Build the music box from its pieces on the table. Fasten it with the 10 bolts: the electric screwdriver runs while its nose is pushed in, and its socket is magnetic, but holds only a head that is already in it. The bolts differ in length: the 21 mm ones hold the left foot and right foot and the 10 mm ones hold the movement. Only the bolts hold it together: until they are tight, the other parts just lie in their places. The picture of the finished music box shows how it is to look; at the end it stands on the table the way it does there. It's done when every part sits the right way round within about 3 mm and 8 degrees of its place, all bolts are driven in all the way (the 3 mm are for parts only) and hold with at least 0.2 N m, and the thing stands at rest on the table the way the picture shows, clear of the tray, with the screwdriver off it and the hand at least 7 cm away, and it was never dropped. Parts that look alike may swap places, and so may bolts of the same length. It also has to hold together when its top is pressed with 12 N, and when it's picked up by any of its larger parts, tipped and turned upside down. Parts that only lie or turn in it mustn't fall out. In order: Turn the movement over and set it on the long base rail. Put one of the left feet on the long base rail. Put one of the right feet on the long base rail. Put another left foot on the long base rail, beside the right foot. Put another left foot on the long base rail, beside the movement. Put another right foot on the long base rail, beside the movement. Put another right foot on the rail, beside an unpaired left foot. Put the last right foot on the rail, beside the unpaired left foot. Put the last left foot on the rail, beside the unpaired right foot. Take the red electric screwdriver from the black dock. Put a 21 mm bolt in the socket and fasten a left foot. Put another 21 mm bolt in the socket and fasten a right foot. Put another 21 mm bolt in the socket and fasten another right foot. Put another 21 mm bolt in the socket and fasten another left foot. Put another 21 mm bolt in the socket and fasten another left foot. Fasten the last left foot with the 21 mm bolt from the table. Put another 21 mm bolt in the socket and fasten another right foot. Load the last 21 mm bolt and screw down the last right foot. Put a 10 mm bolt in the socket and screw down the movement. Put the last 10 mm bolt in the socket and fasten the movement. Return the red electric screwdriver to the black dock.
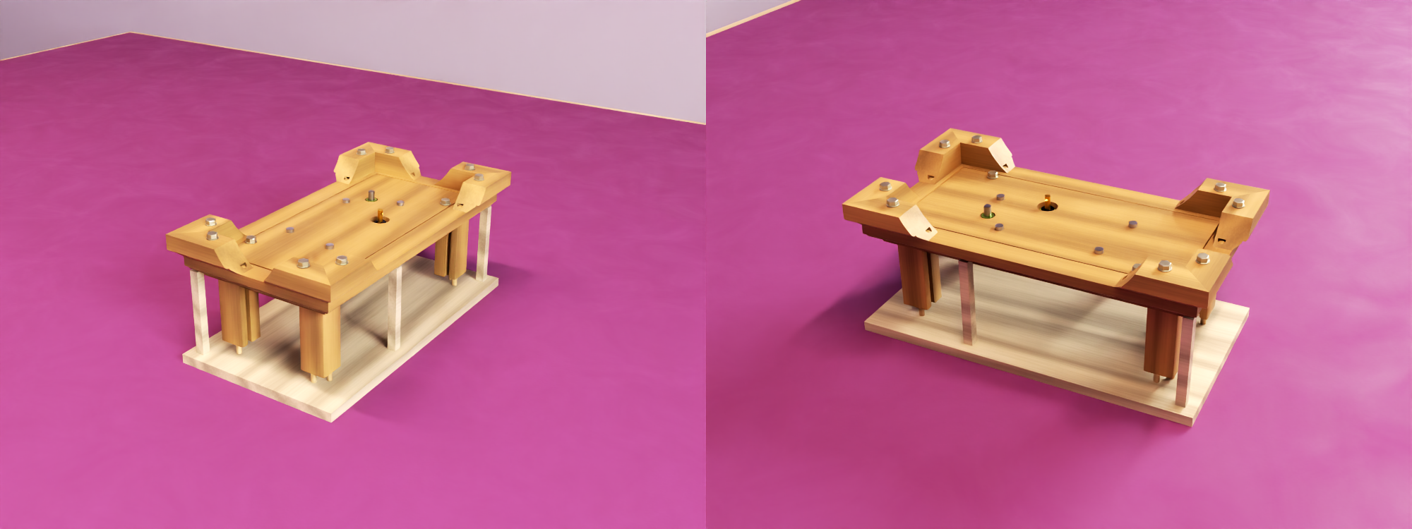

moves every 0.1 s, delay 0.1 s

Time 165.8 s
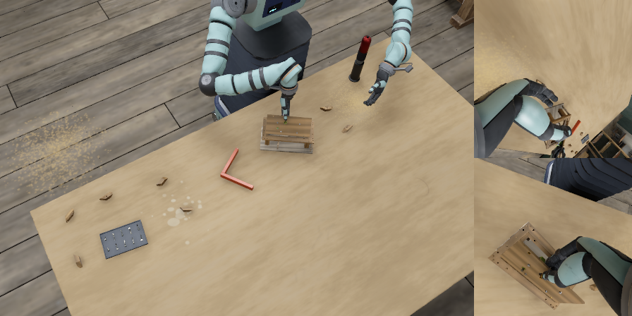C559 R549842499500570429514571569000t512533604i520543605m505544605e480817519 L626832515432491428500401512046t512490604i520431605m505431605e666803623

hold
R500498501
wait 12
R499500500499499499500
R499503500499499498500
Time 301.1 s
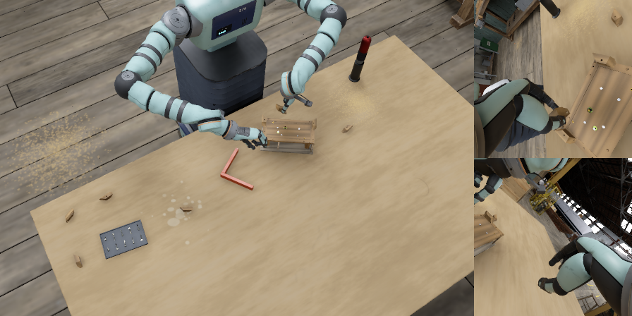C559 R522819452537593492592463491015t512520604i512559605m505537563e418779486 L546836504475595479473472408005t513473604i513448605m506462553e586772553

L483513510511490490500
L484514508511489490500
L488515506509491491500
L493516504507493493500
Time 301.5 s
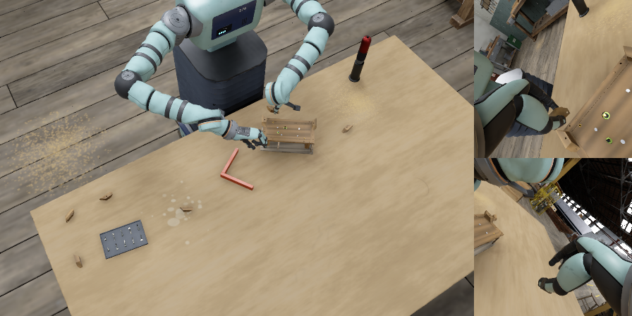C559 R522818452536593492592463491015t512520604i512559605m505537563e418779486 L539842508493599492485491401005t513473604i513448605m506462553e575776547

L497516503505495496500
L499514502502498498500
L500509502
L501503502
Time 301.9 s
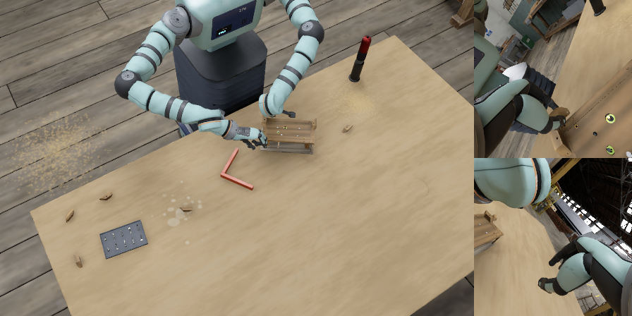C559 R522818452536593492592463491015t512520604i512559605m505537563e418779486 L537850509501600500493500400005t513473604i513448605m506462553e568782545

Lt501490497
hold
hold
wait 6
L498500500500500501500
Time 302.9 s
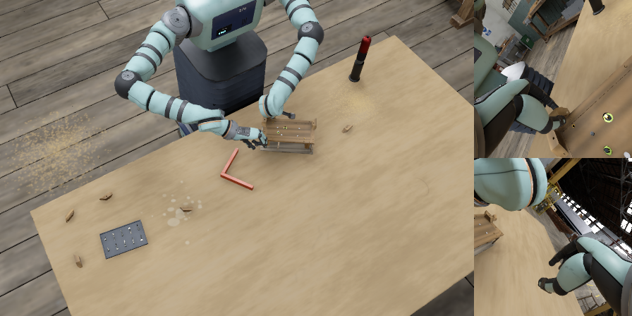C559 R522818452537593492592463491015t512520604i512559605m505537563e418779486 L538851509501600500492500400005t513473604i513448605m506462553e568782545

L497501498501501501500t500491497
L498500498
hold
hold
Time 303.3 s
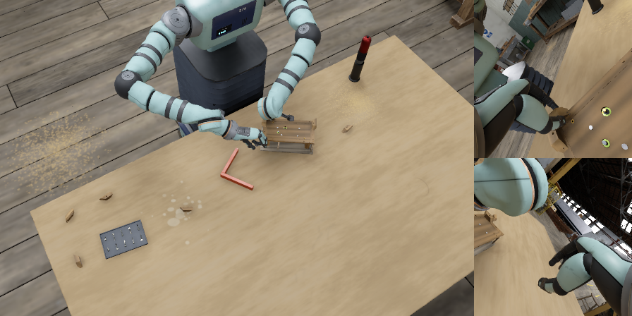C559 R522819452537593492592463491015t512520604i512559605m505537563e418779486 L537852508500600501492501400005t513473604i513448605m506462553e566783544

hold
hold
L500499502
hold
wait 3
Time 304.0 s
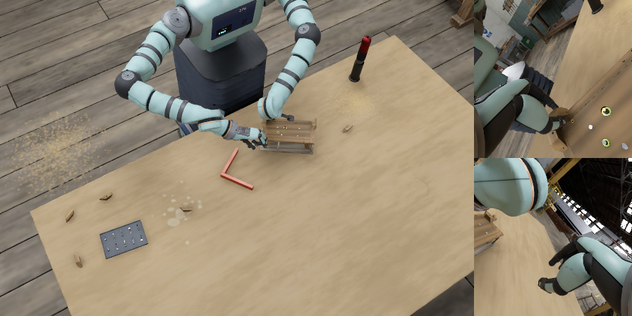C559 R522818452537593492592463491015t512520604i512559605m505537563e418779486 L537852508500600501491501400005t512473604i513448605m506462553e566783544

hold
L501499501500499500500
L502499500500498500500
L501500501
Lt501491497
L500500502
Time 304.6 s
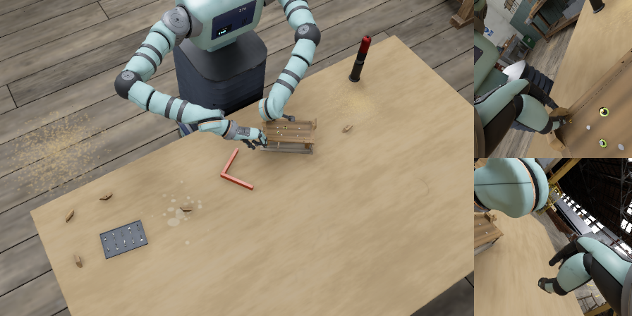C559 R522818452537593492592463491015t512520604i512559605m505537563e418779486 L537852508500600501493501400005t512473604i513448605m506462553e566784544

L500500502
L500500503
L499500503
L499500503
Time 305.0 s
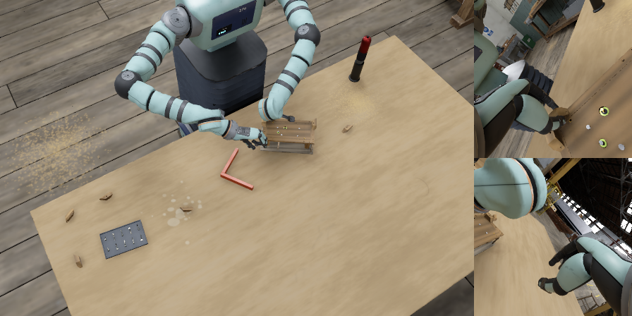C559 R522818452537593492592463491015t512520604i512559605m505537563e418779486 L537853508500600501493501400005t512473604i513448605m506462553e566784544

L500500503
L500500502t501491498
L500500502
L500501503
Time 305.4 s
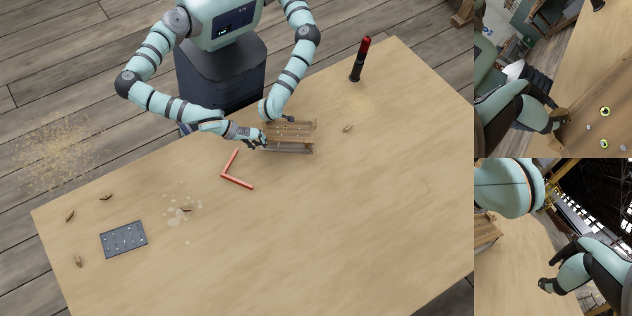C559 R522818452537593492592463491015t512520604i512559605m505537563e418779486 L536853508500600501493501400005t513473604i513448605m506462553e566784544

L500501502t501490497
L500499502
hold
Li501507498
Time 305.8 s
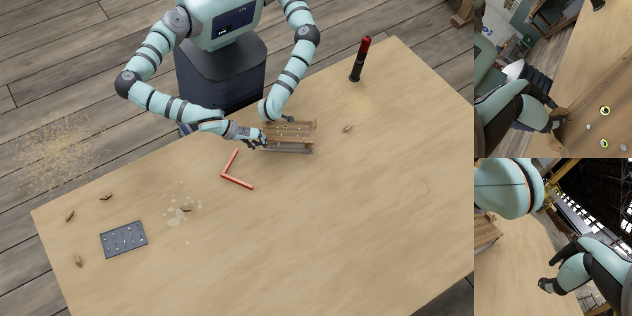C559 R522819452537593492592463491015t512520604i512559605m505537563e418779486 L536854508500600501493501400003t513471604i513450604m506462553e566785544

hold
hold
hold
hold
